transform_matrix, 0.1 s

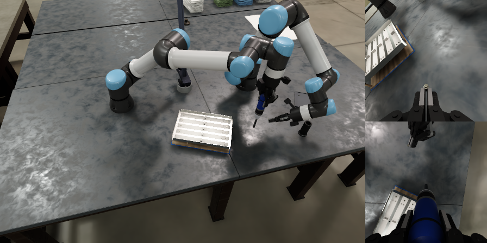R 517 241 308, 0 -3 -100, 100 3 0, 38. L 472 382 83, -41 -70 -59, -49 71 -51, 2. Camera 1227 -321 1076, -65 16 -74, 24 97 0
right matrix: -0.027 1.000 0.000 0.517 0.999 0.027 -0.028 0.241 -0.028 -0.001 -1.000 0.308; gripper: 0.038
left matrix: -0.773 -0.487 -0.407 0.472 -0.081 0.712 -0.698 0.382 0.630 -0.506 -0.589 0.083; gripper: 0.002

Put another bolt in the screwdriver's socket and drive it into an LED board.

right matrix: -0.004 1.000 0.003 0.520 1.000 0.004 -0.019 0.249 -0.019 0.003 -1.000 0.298; gripper: 0.000
left matrix: -0.602 -0.673 -0.430 0.493 -0.165 0.632 -0.757 0.345 0.781 -0.385 -0.491 0.076; gripper: 0.000
